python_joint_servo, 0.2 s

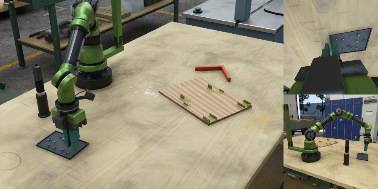R joints 43 49 -18 73 -4 70 2, 312 -427 810, 0 0 -100, -100 -9 0, 11. Camera 1064 -1059 1503, -53 70 -48, 80 59 -2
arm.servo_j([0.754, 0.854, -0.314, 1.281, -0.067, 1.227, 0.038])
arm.gripper.move(0.011)

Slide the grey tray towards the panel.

arm.servo_j([0.754, 0.855, -0.314, 1.282, -0.066, 1.225, 0.038])
